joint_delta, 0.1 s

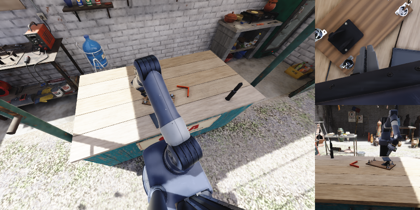R joints -11 64 71 -33 54 -93, 591 -1 875, 2 -45 -89, -82 -52 24, 2. Torso joints 590. Base. Camera 10 132 1604, 54 -18 -82, -31 -95 0

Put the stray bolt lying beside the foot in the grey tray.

R475507517457536627501 B500500500
